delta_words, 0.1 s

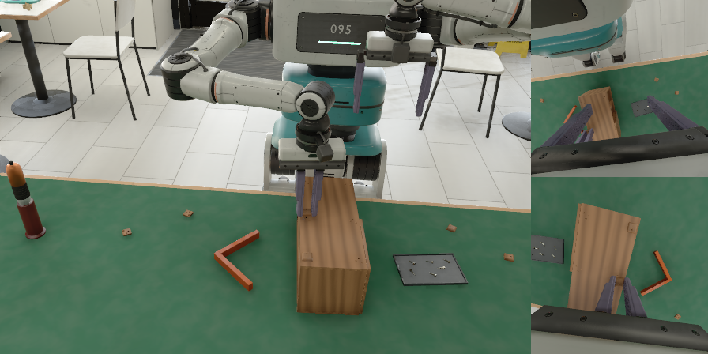R 98 648 812, 0 100 0, -100 0 -3, 20. L 281 482 969, 0 100 0, 100 0 -10, 128. Base. Camera 813, 1 57 82, 100 -1 0

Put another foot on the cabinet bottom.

R down 5 cw 4 close 20 L right 0 B500500500
